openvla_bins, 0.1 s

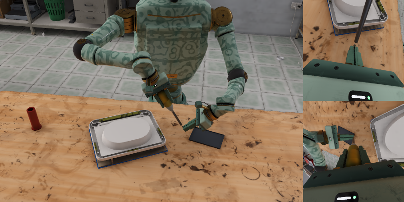R 64 5 1200, 49 73 47, -86 47 16, 33. L 156 120 1274, -72 50 48, 12 -60 79, 2. Base. Camera 937, 0 -80 -60

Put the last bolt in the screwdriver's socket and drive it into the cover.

128 128 128 128 128 128 0 128 128 128 128 128 128 0 128 128 128
